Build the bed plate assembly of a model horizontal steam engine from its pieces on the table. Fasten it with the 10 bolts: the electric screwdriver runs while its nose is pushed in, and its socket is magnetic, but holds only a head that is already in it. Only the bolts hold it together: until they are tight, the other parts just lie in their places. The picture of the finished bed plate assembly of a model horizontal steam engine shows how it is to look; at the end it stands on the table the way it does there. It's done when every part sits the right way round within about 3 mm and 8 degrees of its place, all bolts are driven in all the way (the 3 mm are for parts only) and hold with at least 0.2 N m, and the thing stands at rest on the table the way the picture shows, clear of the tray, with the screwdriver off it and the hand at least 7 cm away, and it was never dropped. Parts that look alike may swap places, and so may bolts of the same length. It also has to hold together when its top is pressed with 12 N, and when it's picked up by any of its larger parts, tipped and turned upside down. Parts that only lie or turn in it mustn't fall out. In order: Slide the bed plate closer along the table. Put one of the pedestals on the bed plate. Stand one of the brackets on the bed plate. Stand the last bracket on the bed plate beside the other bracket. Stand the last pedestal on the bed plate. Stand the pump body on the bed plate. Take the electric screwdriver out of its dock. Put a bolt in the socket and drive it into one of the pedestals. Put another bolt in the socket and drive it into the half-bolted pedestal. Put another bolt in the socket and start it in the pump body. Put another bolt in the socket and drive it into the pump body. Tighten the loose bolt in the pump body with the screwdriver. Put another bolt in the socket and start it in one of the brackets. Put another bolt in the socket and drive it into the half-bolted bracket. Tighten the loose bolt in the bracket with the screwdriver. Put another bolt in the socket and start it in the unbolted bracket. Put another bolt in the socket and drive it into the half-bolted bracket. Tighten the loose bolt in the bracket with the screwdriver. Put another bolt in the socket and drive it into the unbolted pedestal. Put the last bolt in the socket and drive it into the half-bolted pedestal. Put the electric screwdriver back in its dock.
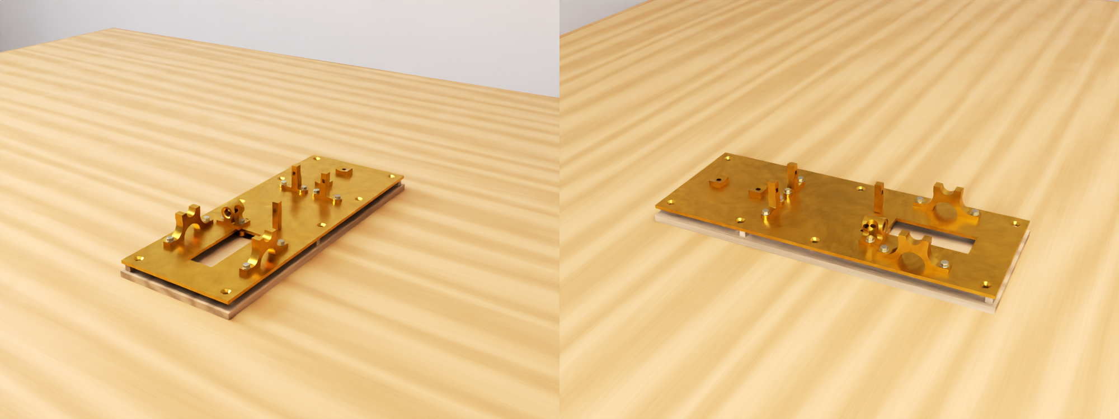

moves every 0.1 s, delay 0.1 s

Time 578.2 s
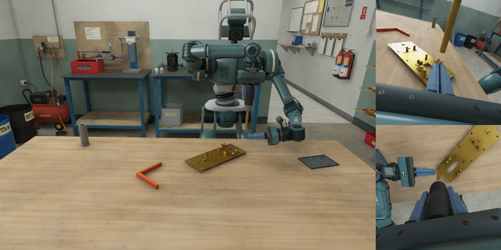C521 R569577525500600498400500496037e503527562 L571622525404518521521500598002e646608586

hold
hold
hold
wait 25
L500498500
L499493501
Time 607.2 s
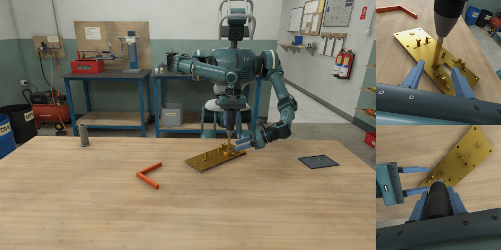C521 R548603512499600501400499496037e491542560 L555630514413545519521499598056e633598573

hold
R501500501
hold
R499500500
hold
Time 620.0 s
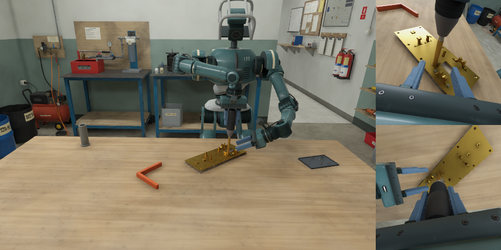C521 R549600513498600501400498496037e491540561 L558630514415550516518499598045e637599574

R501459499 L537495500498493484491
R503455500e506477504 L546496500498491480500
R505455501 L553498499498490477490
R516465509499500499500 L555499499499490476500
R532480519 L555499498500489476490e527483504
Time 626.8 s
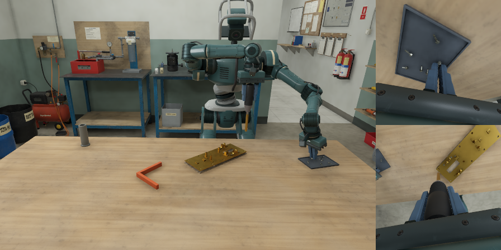C521 R569577525501600498400501496037e502528562 L650644514531594517453500588006e663581574

L495500497496500508500
L495500498495500510500
L497501499494500511500
L498502499494500512500
L498501499493500512500
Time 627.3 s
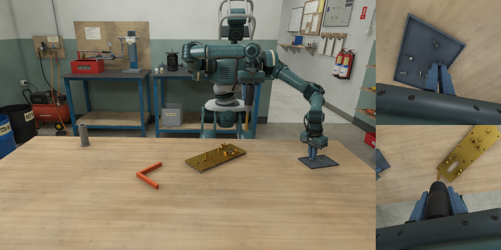C521 R569577525501600498400501496037e502528562 L648645513512599507454499589006e670582579

L498501500494499511500
L499501500497500507500
hold
hold
L500500500500499500497
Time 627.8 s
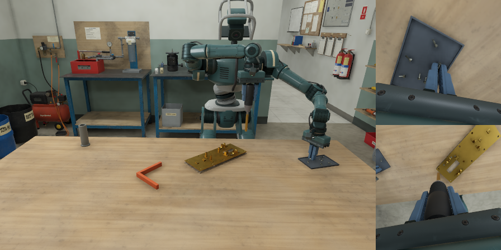C521 R569577525501600498400501496037e502528562 L647645513501600502454499589006e673583583

hold
hold
hold
hold
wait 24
L500496501
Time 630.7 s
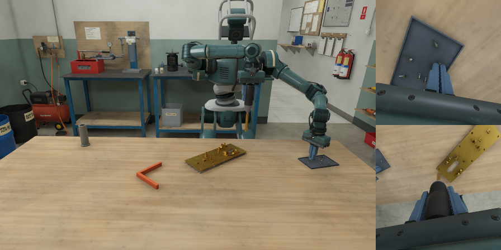C521 R569577525501600498400501496037e502528562 L647645513501600502453499588002e673583583

L500487501
L497477500498502502500
L488469501496504507500
L478464503495506513500e510496508
L469460505494509517500
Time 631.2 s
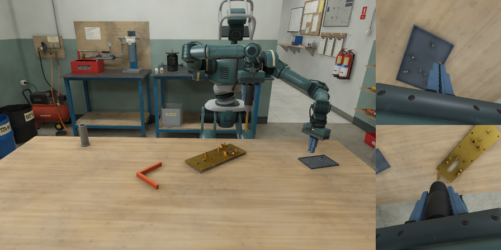C521 R569577525501600498400501496037e502528562 L644634513494600497457500590002e676580584

L461464507493511520500
L455474508492512524500
L451484509492513527500
L449491509493513528500
L448495508495513528500
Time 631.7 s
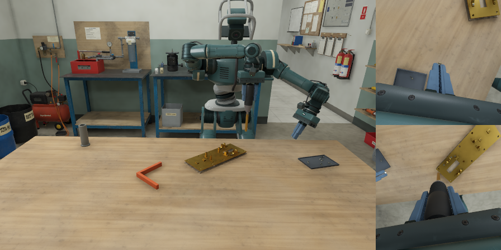C521 R569577525501600498400501496037e502528562 L620620517451587490478499598002e680582590

L448499507497513528500
L449501507498513528500
L450503508499513528500
L451504509500513527500
L451504509501513526500
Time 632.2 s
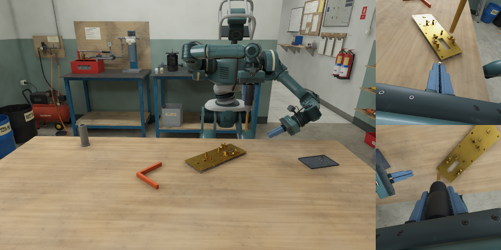C521 R569577525501600498400501496037e502528562 L592620521413549504504499600002e670596590

L455503508502511523500
L462504507502508518500
L470503506501505512500
L478500504
L486499503
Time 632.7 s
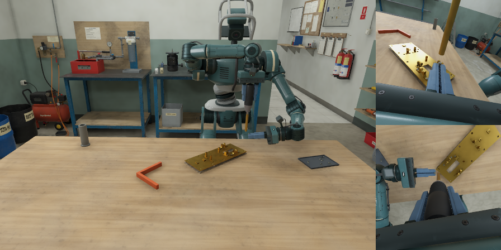C521 R569577525501600498400501496037e502528562 L569621525404517520520500598002e649607585

hold
hold
hold
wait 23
L500499500
L499496500500501500500
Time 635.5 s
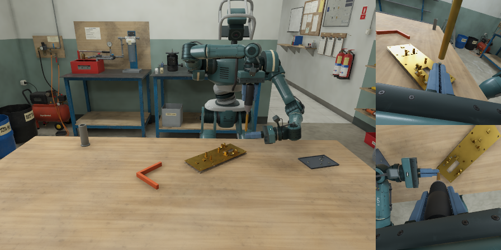C521 R569577525501600498400501496037e502528562 L568621526404518520520500598002e649607585

L499494500
L500494500
L500494500
L500494500
L500494501500500501500
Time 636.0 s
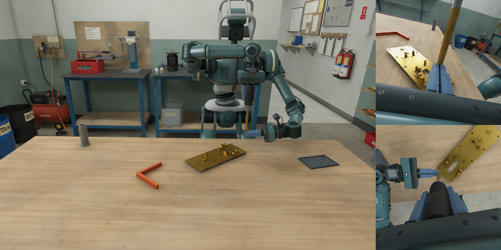C521 R569577525501600499400501496037e502528562 L568619526404518521521500598002e649606585

L500493501501500503500
L499493500501500505500
L498494499501500507500
L498496499502500509500
L498497500502500510500
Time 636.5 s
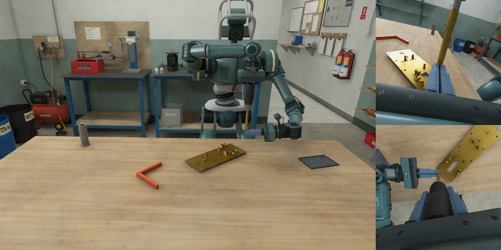C521 R569576525500600498400500496036e502527562 L568617526403509521521499598002e648607585

L499497501502500510497
L499498501501500507500
L499498500
L500498500499500498500
L501499500499500495500
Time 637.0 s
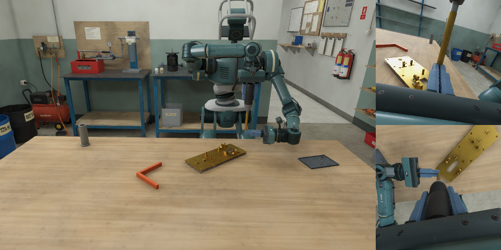C521 R569576525500600498400500496037e502527562 L567617526402502521521500598002e646608586

L501500501499500495500
L500501501499500496500
L500502500
L500503500500500499500
L500503501
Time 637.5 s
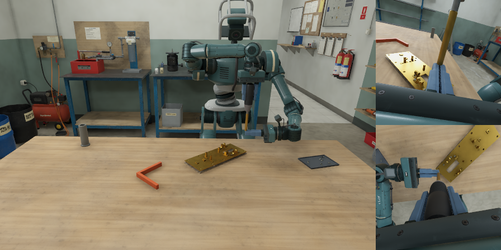C521 R569577525500600498400500496037e502528562 L568618526403508521521500598002e647608585

hold
hold
hold
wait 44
L500500500500500500514
L500500500500500500510
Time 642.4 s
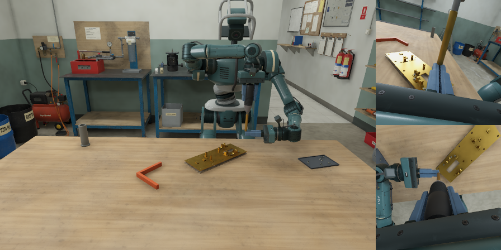C521 R569577525500600499400500496037e502528562 L568618526403508521521500598002e647608586

hold
hold
R500498500
R498491500
R495485498
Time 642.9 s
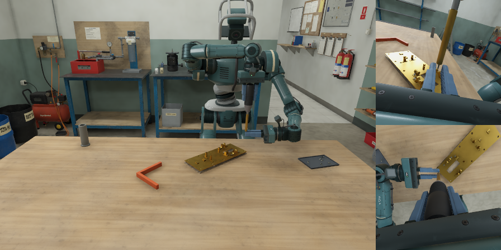C521 R569576525501600499400501496037e502527562 L568618526403508521521500598012e647608586

R482488494
R468496491 L499501499500500499509
R458500489499500499500e467500507 L495505495499500496500
R455501489 L490509490498500492524
R462504492 L484514485497500487500
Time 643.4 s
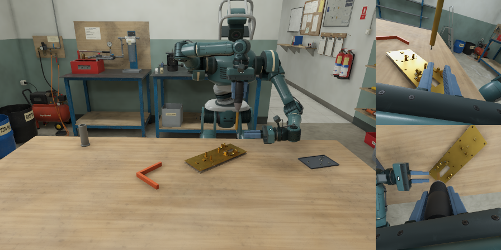C521 R552573520502600497400502496037e489527565 L566621524403515521521500598030e646606583

R473509494499500500500 L480517482497500484521
R486515497 L480518482497500483500
R495518500 L482516484497500484510
R499518502 L487511488497499488500
R500517502 L493507492498499492500
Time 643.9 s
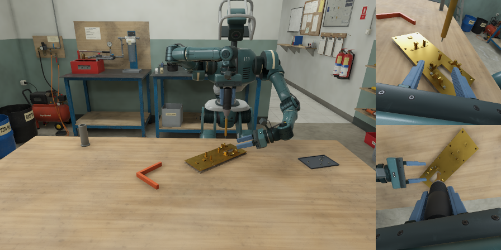C521 R544582518502600496400502496037e482532566 L556629515411542519521499598056e636598573

R500517501 L497503496
R500517500
R499517501
R499516501
R500516501
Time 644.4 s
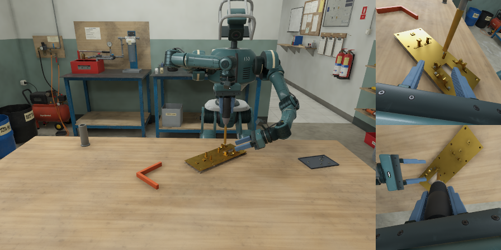C521 R544592519502600496400502496037e480536565 L555630514413545519521499598056e635597572

R501516500
R501514499
R500511500e501502499
R500505500
hold
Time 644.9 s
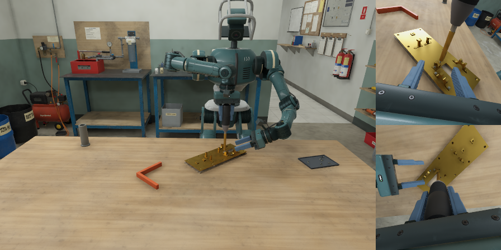C521 R544599518502600496400502496037e481539564 L555630514413545519521499598056e635597572

hold
hold
hold
hold
hold
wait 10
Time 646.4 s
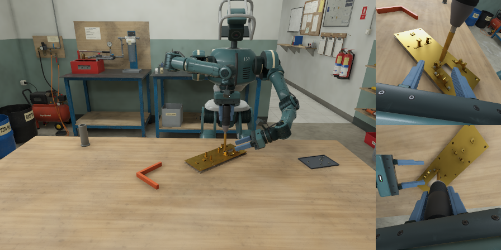C521 R544599518502600496400502496037e481539564 L555630514413545519521499598056e635597572

hold
hold
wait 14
R500499500
R500500500
R501501499
